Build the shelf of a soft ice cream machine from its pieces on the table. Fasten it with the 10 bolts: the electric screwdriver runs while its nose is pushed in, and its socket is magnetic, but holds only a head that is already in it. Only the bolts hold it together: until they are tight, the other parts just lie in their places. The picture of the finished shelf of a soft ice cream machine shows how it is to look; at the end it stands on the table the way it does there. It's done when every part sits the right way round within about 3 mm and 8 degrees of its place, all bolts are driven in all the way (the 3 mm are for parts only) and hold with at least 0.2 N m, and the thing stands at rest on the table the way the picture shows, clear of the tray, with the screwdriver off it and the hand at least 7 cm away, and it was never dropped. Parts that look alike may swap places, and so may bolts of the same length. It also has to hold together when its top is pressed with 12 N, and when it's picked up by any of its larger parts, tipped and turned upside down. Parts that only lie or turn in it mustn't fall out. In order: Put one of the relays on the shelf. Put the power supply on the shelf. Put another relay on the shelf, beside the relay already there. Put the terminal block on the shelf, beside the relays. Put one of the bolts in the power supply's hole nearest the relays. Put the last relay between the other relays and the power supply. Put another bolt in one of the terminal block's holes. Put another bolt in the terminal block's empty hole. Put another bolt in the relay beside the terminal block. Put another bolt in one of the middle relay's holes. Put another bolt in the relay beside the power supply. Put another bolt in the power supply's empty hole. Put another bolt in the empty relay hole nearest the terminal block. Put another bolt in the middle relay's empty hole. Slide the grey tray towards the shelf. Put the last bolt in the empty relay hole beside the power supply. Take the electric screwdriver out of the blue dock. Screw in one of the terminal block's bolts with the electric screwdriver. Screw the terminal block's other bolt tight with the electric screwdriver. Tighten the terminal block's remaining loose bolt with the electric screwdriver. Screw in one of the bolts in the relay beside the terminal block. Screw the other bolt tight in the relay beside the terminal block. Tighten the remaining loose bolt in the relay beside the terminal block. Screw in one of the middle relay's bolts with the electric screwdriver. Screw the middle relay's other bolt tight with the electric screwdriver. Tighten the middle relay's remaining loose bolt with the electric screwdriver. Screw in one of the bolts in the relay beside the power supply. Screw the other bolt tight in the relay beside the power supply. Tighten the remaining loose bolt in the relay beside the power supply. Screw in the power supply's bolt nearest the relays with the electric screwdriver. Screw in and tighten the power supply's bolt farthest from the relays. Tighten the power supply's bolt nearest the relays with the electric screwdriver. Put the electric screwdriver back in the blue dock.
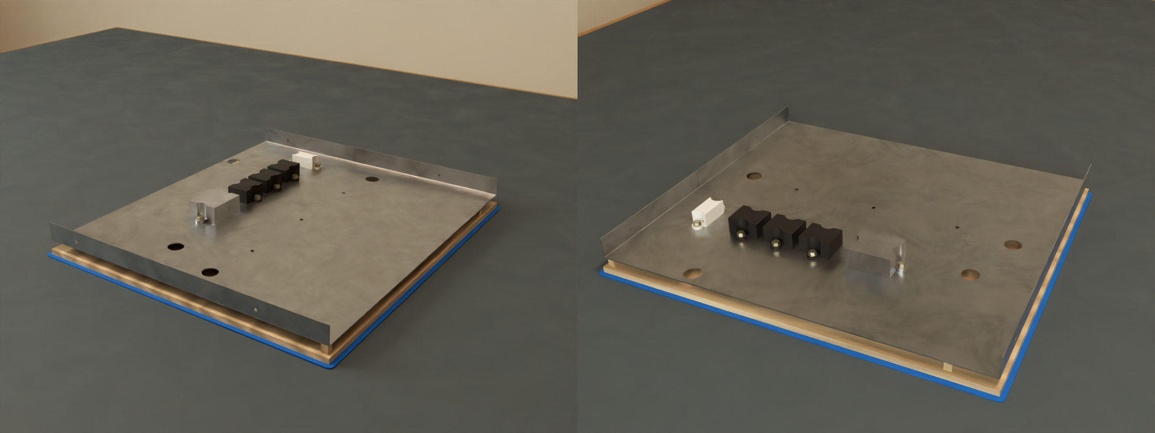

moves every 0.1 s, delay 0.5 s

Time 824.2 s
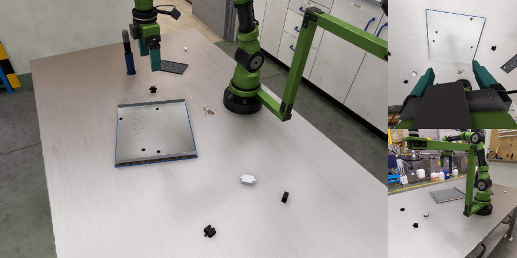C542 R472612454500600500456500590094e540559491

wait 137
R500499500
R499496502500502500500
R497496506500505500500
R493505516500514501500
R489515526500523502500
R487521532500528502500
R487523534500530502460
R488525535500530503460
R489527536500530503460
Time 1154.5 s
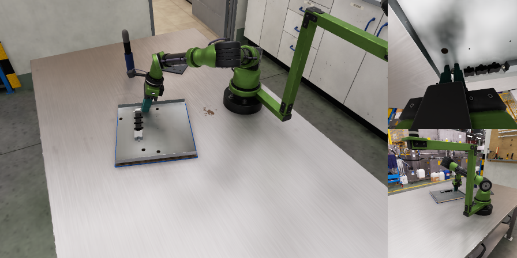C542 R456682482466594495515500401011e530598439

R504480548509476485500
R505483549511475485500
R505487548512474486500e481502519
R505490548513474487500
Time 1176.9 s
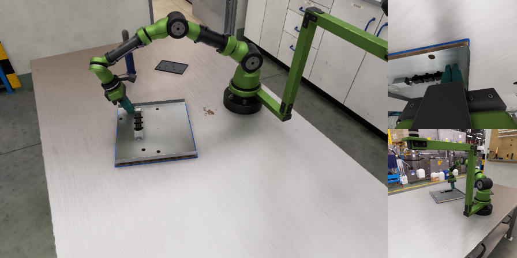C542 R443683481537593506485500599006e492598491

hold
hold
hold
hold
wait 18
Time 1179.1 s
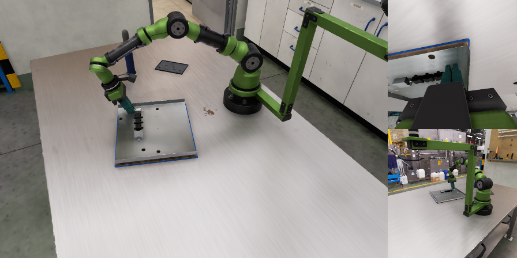C542 R443683481537593506485500599006e492598491

hold
hold
hold
hold
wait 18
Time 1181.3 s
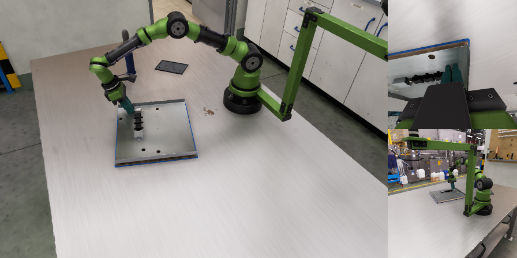C542 R443683481537593506485500599006e492598491

hold
hold
hold
hold
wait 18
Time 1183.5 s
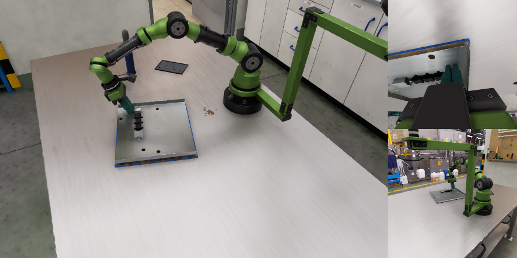C542 R443683481537593506485500599006e492598491

hold
hold
hold
hold
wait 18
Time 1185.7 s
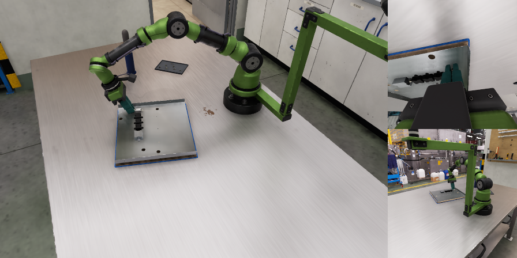C542 R443683481537593506485500599006e492598491

hold
hold
hold
hold
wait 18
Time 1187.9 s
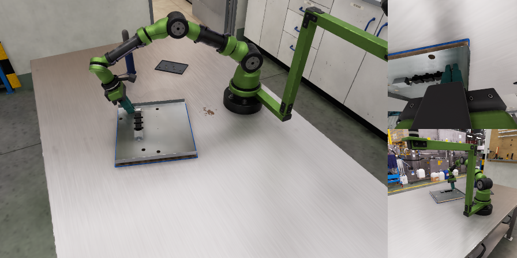C542 R443683481537593506485500599006e492598491

hold
hold
hold
hold
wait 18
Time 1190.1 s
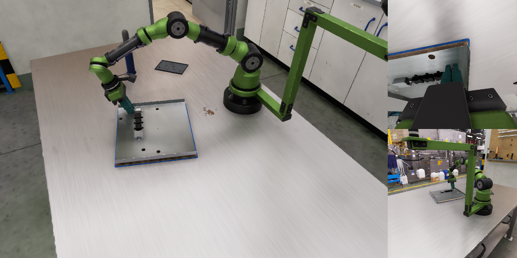C542 R443683481537593506485500599006e492598491

hold
hold
R500501500
hold
R499501500
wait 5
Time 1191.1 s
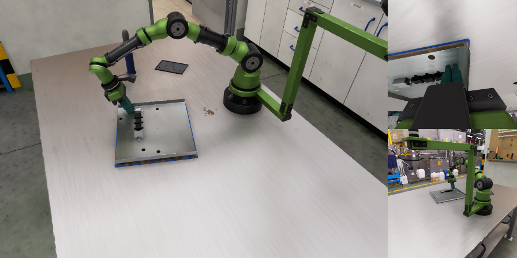C542 R443683481537593506485500599006e491598491

hold
hold
hold
hold
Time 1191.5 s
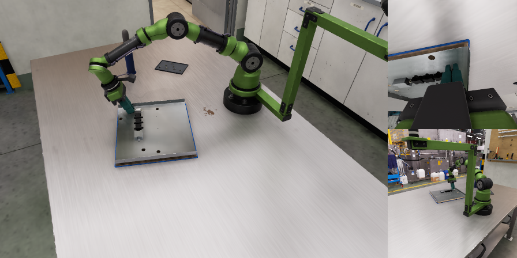C542 R443683481537593506485500599006e491598491

hold
hold
hold
hold
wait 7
